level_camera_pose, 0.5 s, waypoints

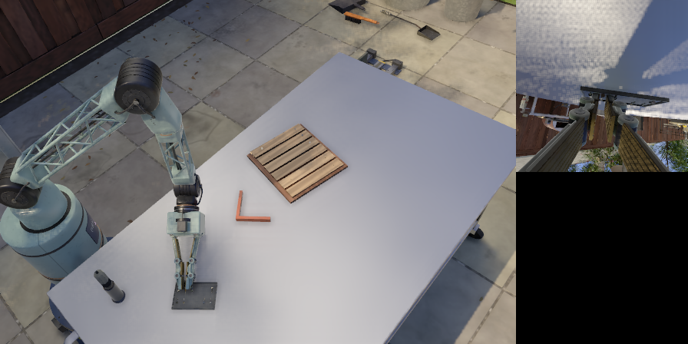R -397 1377 636, -3 42 -91, 100 0 -3, 12. Base. Camera 1404, -8 78 62, 99 10 0
R401844409497542409600500497012 B500500500

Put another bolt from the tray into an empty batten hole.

R401844409497542409600500497000
